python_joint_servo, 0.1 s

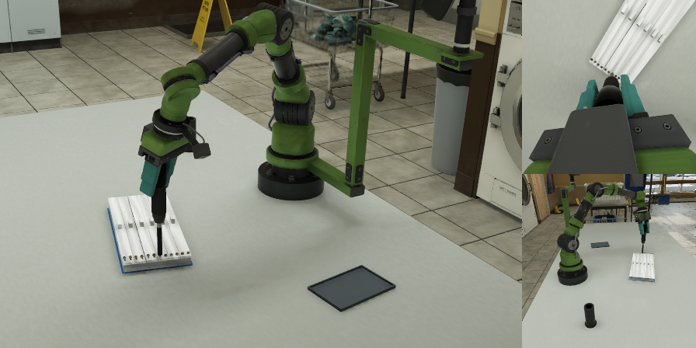R joints -43 35 -16 72 -33 87 66, 456 216 945, 15 -25 -96, -86 -51 0, 36. Camera 950 1445 1538, -47 -79 -40, -87 50 3
arm.servo_j([-0.745, 0.614, -0.284, 1.264, -0.583, 1.518, 1.149])
arm.gripper.move(0.036)

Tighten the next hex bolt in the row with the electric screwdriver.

arm.servo_j([-0.744, 0.620, -0.283, 1.270, -0.581, 1.514, 1.151])
arm.gripper.move(0.000)
